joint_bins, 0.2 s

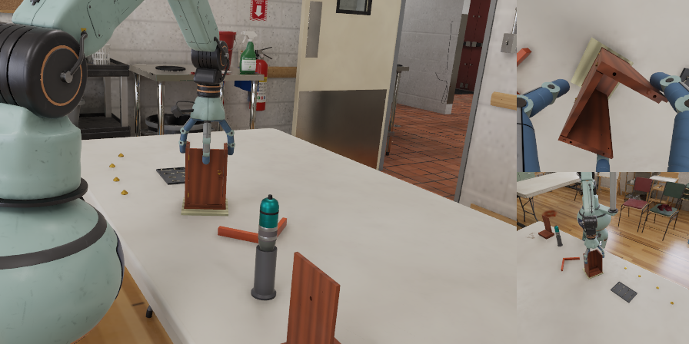R joints -41 49 80 -3 48 -22, 449 392 152, -1 0 -100, 43 90 0, 115, tips 0 -54 147, 62 36 147, -62 36 147. Torso joints 321. Base. Camera -82 -750 494, 50 82 -29, 86 -50 6

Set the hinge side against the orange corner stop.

128 128 128 128 128 128 165 128 137 128 112 119 130 144 119 130 128 128 128 128
